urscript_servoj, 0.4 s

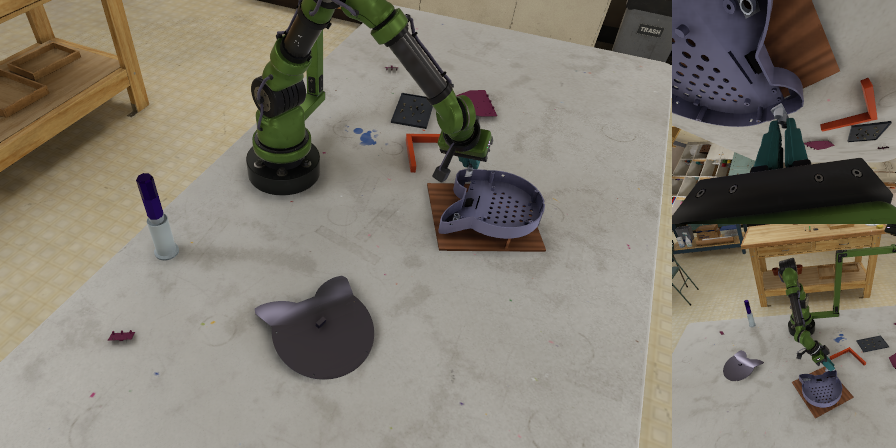R joints 20 25 23 115 28 47 -134, 403 118 98, 13 57 -81, -99 4 -13, 10. Camera 542 -841 811, -31 64 -70, 90 44 1
servoj([0.3541, 0.4367, 0.3998, 2.0107, 0.4951, 0.8197, -2.3325])
rq_move(228)

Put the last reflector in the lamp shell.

servoj([0.3541, 0.4715, 0.4041, 2.0226, 0.5210, 0.7644, -2.3501])
rq_move(235)
